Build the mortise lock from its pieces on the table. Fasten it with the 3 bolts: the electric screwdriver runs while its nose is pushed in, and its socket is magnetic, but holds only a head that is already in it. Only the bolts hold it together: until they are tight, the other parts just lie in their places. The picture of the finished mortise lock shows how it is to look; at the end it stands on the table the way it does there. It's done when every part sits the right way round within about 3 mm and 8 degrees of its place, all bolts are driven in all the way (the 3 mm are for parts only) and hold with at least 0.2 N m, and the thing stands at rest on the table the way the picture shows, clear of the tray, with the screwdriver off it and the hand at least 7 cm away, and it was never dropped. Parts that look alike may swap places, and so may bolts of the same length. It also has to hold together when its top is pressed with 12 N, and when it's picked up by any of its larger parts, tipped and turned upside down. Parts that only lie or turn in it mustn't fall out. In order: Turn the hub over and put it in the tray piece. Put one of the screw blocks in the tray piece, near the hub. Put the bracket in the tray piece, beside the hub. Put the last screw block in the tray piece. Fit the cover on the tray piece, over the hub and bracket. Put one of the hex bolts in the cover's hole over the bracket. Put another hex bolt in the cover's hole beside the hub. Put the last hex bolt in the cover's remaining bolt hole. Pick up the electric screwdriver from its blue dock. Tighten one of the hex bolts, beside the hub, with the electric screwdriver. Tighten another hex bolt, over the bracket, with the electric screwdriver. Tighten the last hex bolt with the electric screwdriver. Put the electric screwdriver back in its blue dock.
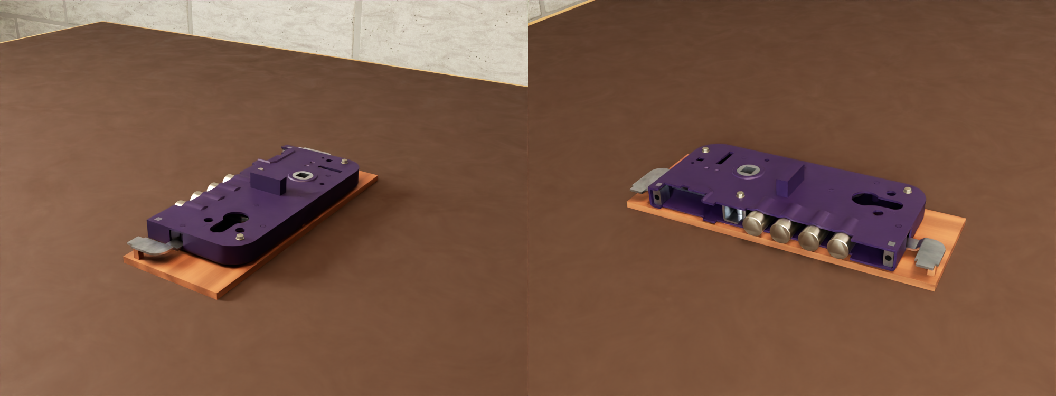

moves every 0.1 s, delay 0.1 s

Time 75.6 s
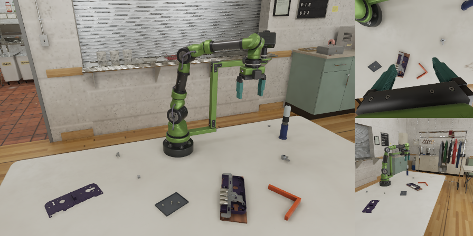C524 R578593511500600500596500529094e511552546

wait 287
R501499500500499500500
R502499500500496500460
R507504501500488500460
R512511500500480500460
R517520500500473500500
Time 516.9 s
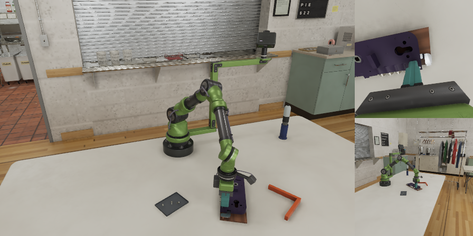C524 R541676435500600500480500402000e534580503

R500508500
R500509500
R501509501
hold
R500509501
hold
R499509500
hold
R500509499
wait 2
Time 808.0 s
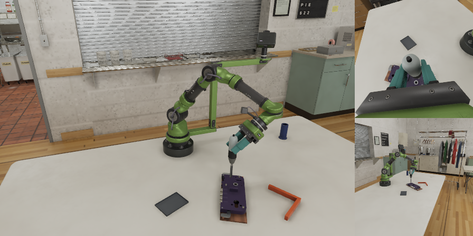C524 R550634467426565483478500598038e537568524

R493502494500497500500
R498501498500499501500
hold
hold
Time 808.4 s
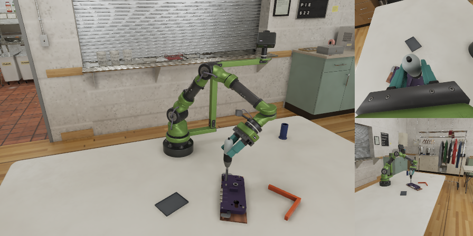C524 R545635464427565478471500596038e535566524

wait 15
R500500500
R500503500
R500507500499500499500
R501507500
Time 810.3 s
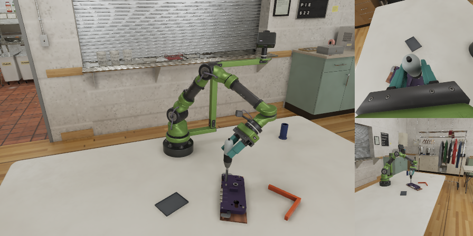C524 R546636464427565478471501596038e535566524

R501506500
R501505500
R500503501
R500502501
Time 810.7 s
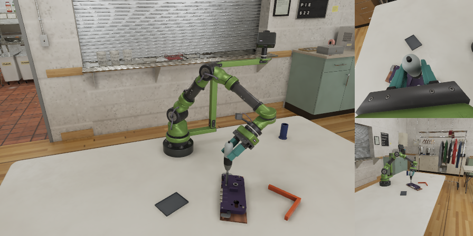C524 R546639464428565478471501596038e535567523

R500501500
R500501500
R500502500
R500503500
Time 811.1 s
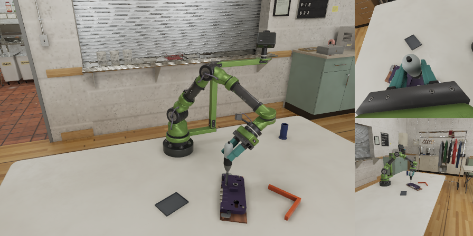C524 R546639464428565478471501596038e535567523

R499504499
hold
R499503500
R499504500
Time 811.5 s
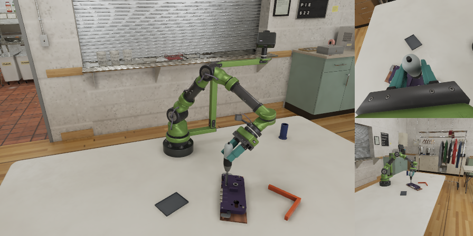C524 R546640463427565478471501596038e535567523

R500505501
R501505501
R502505500
hold
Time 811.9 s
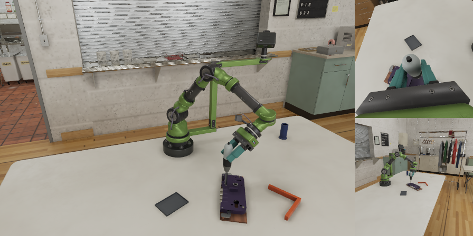C524 R546640464427565478471501596038e536567522

hold
hold
hold
Re505500505
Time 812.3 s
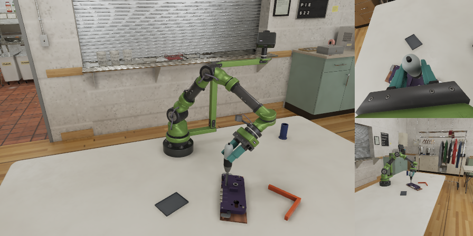C524 R545640463427564477471502596038e536567522

hold
hold
hold
R499502500
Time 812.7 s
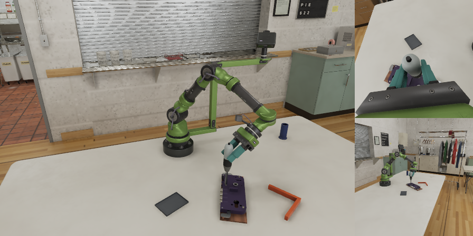C524 R546640463428566478471501596037e537567524

R498500501
R500499501
R500498500
R499497500
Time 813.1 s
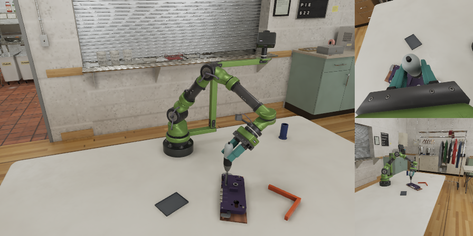C524 R546639464428566478471501596037e537567524

R498498500
R498498499
R497499499
R498500499
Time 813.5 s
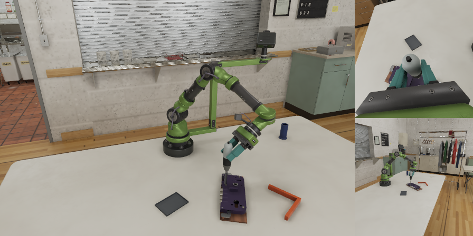C524 R545639463428565478471501596037e536567524

R500501500
R501501500
R501502500
R500503500
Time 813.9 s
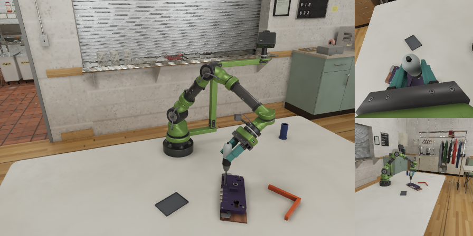C524 R545639463427565478471501596037e536567524

R500503500
R500503500
R500503500
R500504500
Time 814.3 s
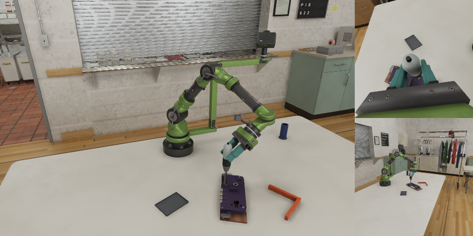C524 R545640463427565478471501596037e536567524

R500505500
R500505500
hold
hold
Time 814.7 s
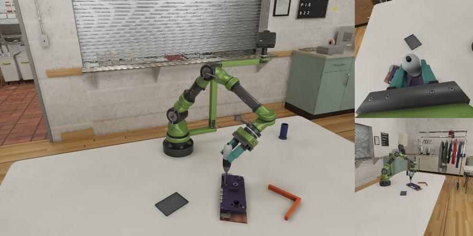C524 R545640463428566478471501596037e536567524

hold
R498504500
hold
hold
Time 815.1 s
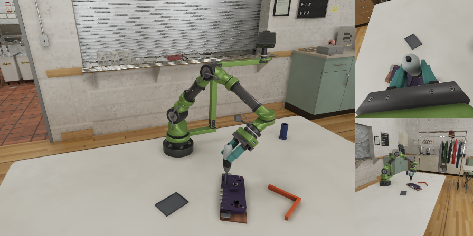C524 R545640463428566477471501596037e536567524

hold
hold
R498502501
R498500501
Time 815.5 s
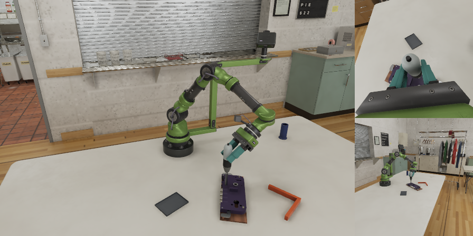C524 R545641463428566477471501596037e536567524

R498498501
R498497500
R498496500
R498495500
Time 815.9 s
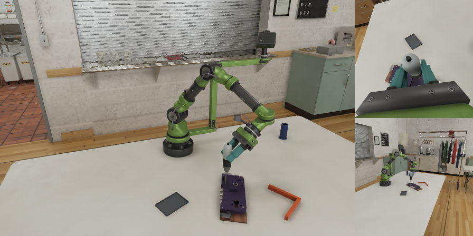C524 R545640463429566477471501596037e536567524

R499496500
R502498499
R501499498
R500501499
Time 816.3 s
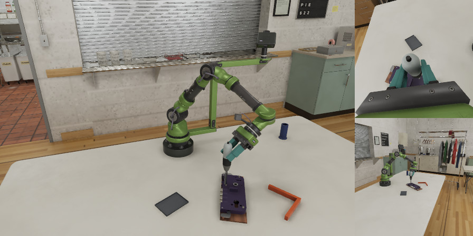C524 R545639463428565478471501596037e536567524

R500502500
hold
R501501500
R500502500
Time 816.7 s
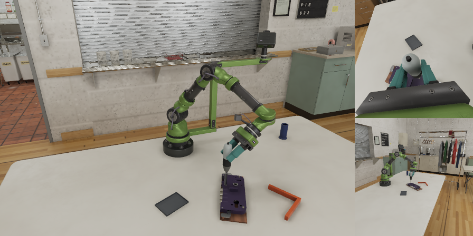C524 R545639463427565478471501596037e537567524

R500503500
R500503500
R500503500
R500504500
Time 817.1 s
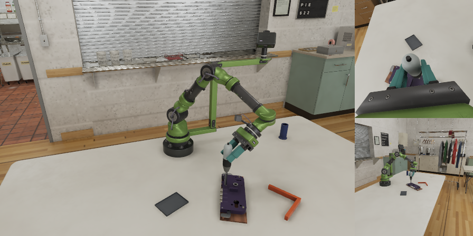C524 R545640463427565478471501596037e537567524

R500505500
R500505500
hold
R500504500
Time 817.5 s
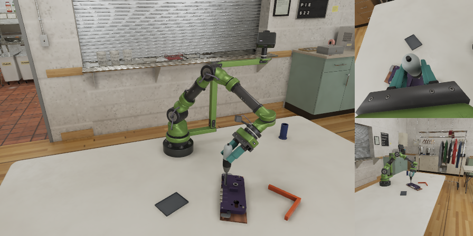C524 R545640463428566478471500596037e537568523

hold
hold
Re503501503
hold
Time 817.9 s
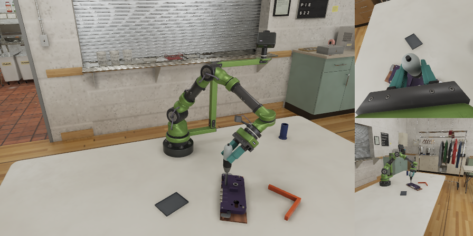C524 R545641463428566478471501596037e537568523

hold
hold
hold
hold
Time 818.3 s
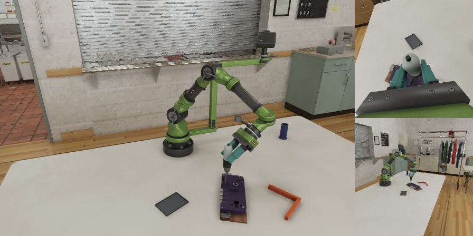C524 R545641463428566478471501596037e537568524

R498503500
hold
hold
R499503500
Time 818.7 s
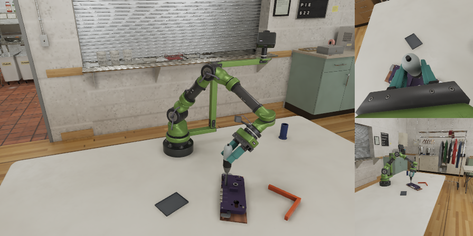C524 R545641463428566478471501596037e537568524

R499504500
hold
R498504500
hold
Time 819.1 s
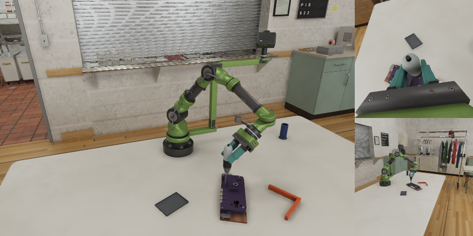C524 R545641463428566478471501596037e538568524

R498504500
hold
hold
hold
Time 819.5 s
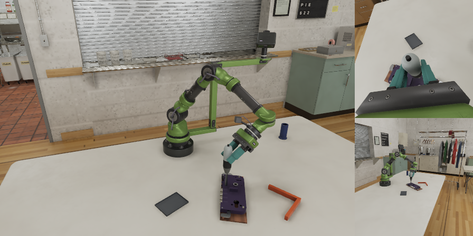C524 R545642463428566478471501596037e538568524

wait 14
R498501500
R498499500
R498498500
R499497500
